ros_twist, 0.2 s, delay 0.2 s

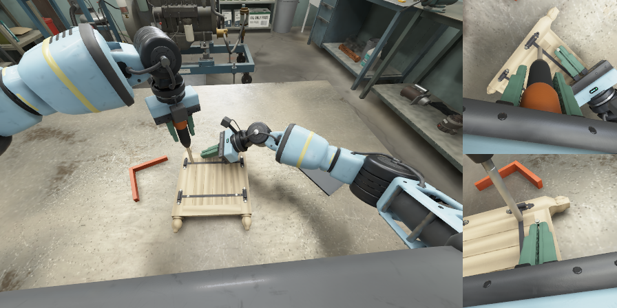R 571 56 805, 8 88 -47, 100 -9 0, 2. L 544 99 937, 0 0 -100, 42 -91 0, 37. Base. Head -5 52. Camera 199 -7 1270, 62 -5 -79, -9 -100 0

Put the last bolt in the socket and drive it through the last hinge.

right_twist: {linear: {x: 0.000, y: 0.000, z: 0.000}, angular: {x: 0.00, y: 0.00, z: 0.00}}
right_gripper: {position: 0.000}
left_twist: {linear: {x: -0.001, y: -0.003, z: 0.024}, angular: {x: 0.00, y: 0.00, z: 0.00}}
left_gripper: {position: 0.000}
cmd_vel: {linear: {x: 0.000, y: 0.000}, angular: {z: 0.00}}
head: {pan: 0.00, tilt: 0.00}
